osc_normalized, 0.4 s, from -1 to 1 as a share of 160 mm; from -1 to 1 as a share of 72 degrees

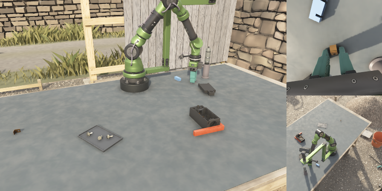R 67 358 14, 0 0 -100, -68 74 0, 25. Camera 1104 -386 493, -84 33 -43, 37 93 -1

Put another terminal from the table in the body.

[0.000, 0.000, 0.000, 0.000, 0.000, 0.000, 1.00]
